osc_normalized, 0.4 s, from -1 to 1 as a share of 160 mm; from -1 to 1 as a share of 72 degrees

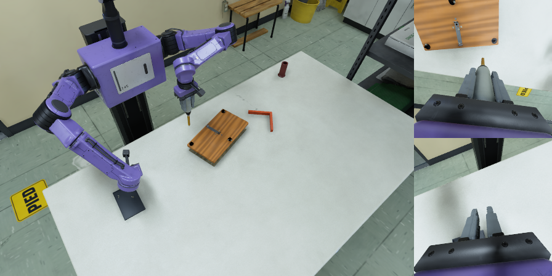R 423 -238 87, -66 19 -72, 26 97 1, 19. L 397 109 242, 2 0 -100, -2 -100 0, 32. Base. Camera 1097 -345 1088, -47 38 -79, 63 78 0

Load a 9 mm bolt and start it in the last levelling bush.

[0.123, -0.248, -0.021, 0.048, -0.271, 0.460, 0.60, -0.016, 0.550, -0.058, -0.001, 0.004, 0.000, 1.00, 0.000, 0.000, 0.000]
